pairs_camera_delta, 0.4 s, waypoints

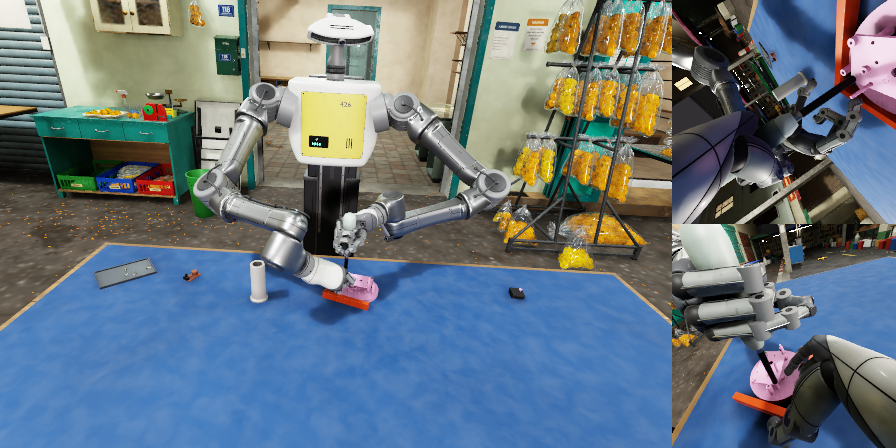R -4 152 1023, 8 34 94, 94 29 -18, 43, tips 12 11 131, 16 92 132, 7 47 80, -11 43 71. L 30 68 933, -13 54 -83, 99 1 -15, 0, tips 19 -51 133, 17 -65 134, 7 -41 79, -10 -36 72. Base. Camera 628, 5 -90 -43

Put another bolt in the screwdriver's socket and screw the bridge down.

R: position x=+1 y=+1 z=+1 grip=+1 thumb thumb_x=+0 thumb_y=+0 thumb_z=+0 index index_x=+1 index_y=-1 index_z=-1 middle middle_x=+0 middle_y=-1 middle_z=+0 ring ring_x=+0 ring_y=+0 ring_z=-1 | L: position x=+0 y=+5 z=+3 rotation rx=-1.6 ry=-0.1 rz=-0.1 thumb thumb_x=-1 thumb_y=-2 thumb_z=+0 index index_x=+0 index_y=+1 index_z=+0 middle middle_x=+0 middle_y=-2 middle_z=-5 ring ring_x=+0 ring_y=-5 ring_z=-6 | base forward=+0 left=+0 turn_left=+0.0
